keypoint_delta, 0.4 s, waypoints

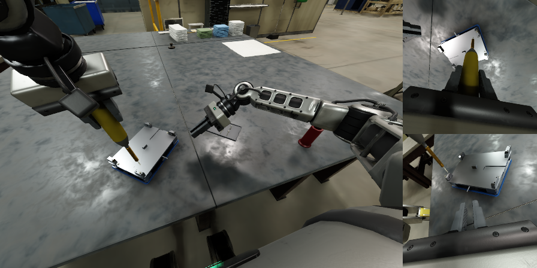R -25 357 343, -78 56 -29, -20 23 95, 13. L -200 194 225, -9 96 28, -88 5 -47, 34. Base. Head -18 47. Camera 458, 0 73 68, 100 0 0

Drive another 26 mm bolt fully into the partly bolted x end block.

R505494516519526504541543499 L499505494519496513460501482 B500500500 E500500
